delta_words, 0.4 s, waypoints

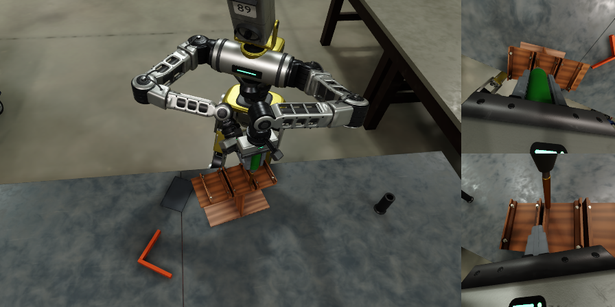R 84 900 660, 42 70 -58, -81 -1 -59, 0. L 97 792 591, 0 100 0, -94 0 -35, 33. Base. Camera 1880, 2 78 62, 100 -3 0

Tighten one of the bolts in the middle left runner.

R down 6 tipaway 1 L down 4 near 1 tipaway 0 close 33 B500500500
